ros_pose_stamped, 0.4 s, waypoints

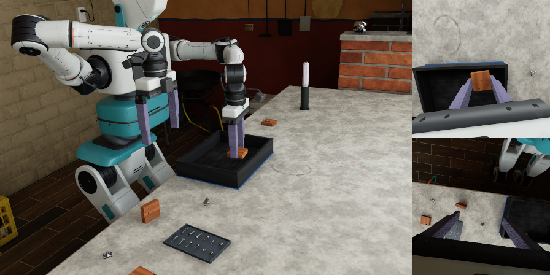R 384 -288 225, 0 0 -100, 0 100 0, 128. L 511 -57 91, 0 1 -100, 11 -99 -1, 51. Base. Camera 1050 -1151 637, -48 80 -38, 87 49 -5
right_pose: {position: {x: 0.3840, y: -0.2877, z: 0.2247}, orientation: {x: 0.001, y: -1.000, z: 0.001, w: 0.001}}
right_gripper: {position: 0.1280}
left_pose: {position: {x: 0.5112, y: -0.0569, z: 0.0913}, orientation: {x: -0.999, y: -0.053, z: 0.000, w: 0.005}}
left_gripper: {position: 0.0511}
base: {forward: 0.0000, left: 0.0000, turn_left: 0.000}

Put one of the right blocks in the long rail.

right_pose: {position: {x: 0.3840, y: -0.2874, z: 0.2248}, orientation: {x: 0.001, y: -1.000, z: 0.001, w: 0.001}}
left_pose: {position: {x: 0.5085, y: -0.0757, z: 0.0507}, orientation: {x: -1.000, y: 0.003, z: -0.002, w: 0.003}}
left_gripper: {position: 0.0399}
base: {forward: 0.0000, left: -0.0001, turn_left: 0.000}
